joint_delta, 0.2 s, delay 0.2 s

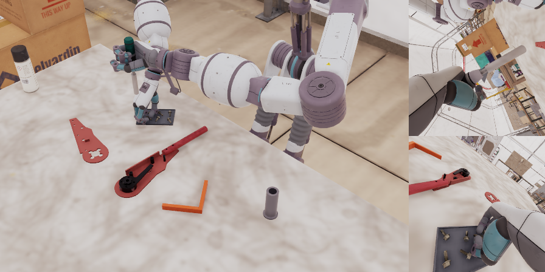R joints 44 72 -79 120 9 -45 75, 473 -319 762, 0 0 -100, 99 11 0, 0, tips 24 44 132, 27 73 134, 8 54 91. L joints 83 29 -92 111 -41 -19 26, 658 -232 1164, 88 -48 0, 48 87 -9, 0, tips 47 -76 128, 30 -50 81, 8 -50 80. Torso joints 546. Base. Camera 1337 900 1970, -52 -54 -66, -70 71 -3

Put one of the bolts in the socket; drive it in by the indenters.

R498500500499498501501501t501505498i501495499m501500494 L504500497501506499500500t499497499i501491492m500495496 B500500500
